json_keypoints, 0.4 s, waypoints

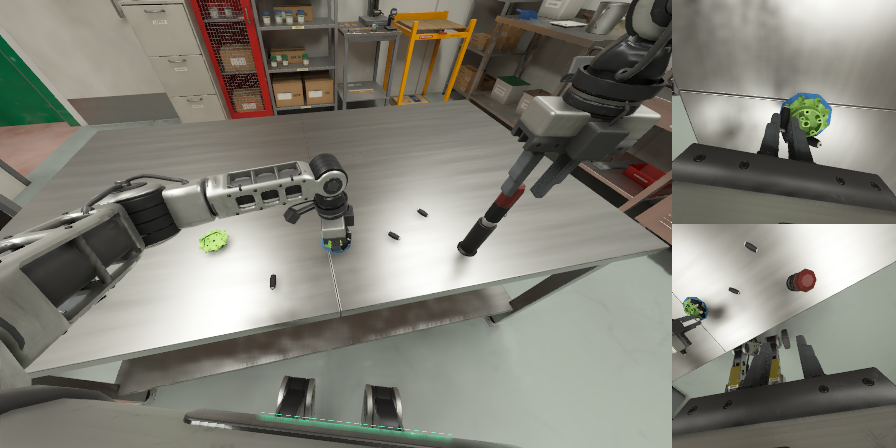R 405 -259 269, 0 0 -100, 0 -100 0, 34. L 440 35 35, 0 -8 -100, 99 14 -1, 12. Base. Head 5 50. Camera 117 7 497, 64 6 -77, 9 -100 0
{"right": {"points": [404.8, -259.3, 389.5, 404.9, -232.2, 269.4, 404.8, -286.7, 269.5]}, "left": {"points": [440.6, 44.0, 154.9, 456.1, 36.9, 35.1, 424.4, 32.5, 35.5]}, "base": [0.0, 0.0, 0.000], "head": [0.088, 0.874]}

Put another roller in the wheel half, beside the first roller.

{"left": {"points": [439.4, 50.2, 153.2, 453.5, 34.9, 34.2, 426.6, 31.2, 34.6]}}
